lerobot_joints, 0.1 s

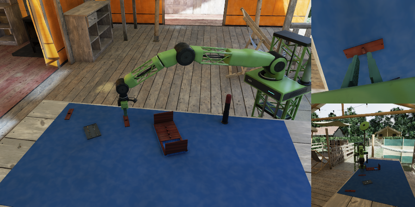R joints 15 75 45 0 60 1, 1120 -289 55, 0 0 -100, 27 96 0, 22. Torso joints 727. Base. Camera 1506 1092 1097, -34 -76 -56, -90 43 -3
{"j1.pos": 15.3, "j2.pos": 74.7, "j3.pos": 45.2, "j4.pos": 0.0, "j5.pos": 60.3, "j6.pos": 0.6, "grip.pos": 21, "t1.pos": 727.2, "forward.pos": 0.0, "left.pos": 0.0, "turn_left.pos": 0.0}

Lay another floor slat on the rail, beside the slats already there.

{"j1.pos": 15.2, "j2.pos": 75.2, "j3.pos": 44.9, "j4.pos": 0.0, "j5.pos": 60.1, "j6.pos": -1.7, "grip.pos": 21, "t1.pos": 727.3, "forward.pos": -0.1, "left.pos": 0.0, "turn_left.pos": 0.0}
